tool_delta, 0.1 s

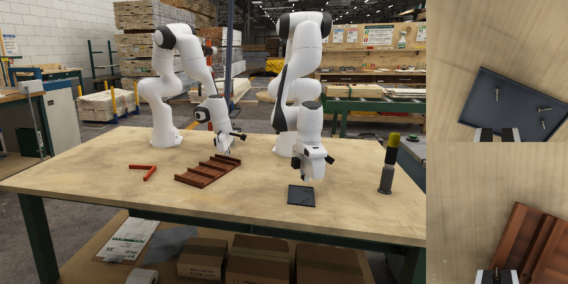R 64 491 1325, 20 98 -6, -26 0 -97, 6. L 341 476 997, 0 100 0, 15 0 -99, 9. Camera 538, -1 31 95, 100 2 0

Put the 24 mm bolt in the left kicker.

R499500503500500500494 L500500500500500500501
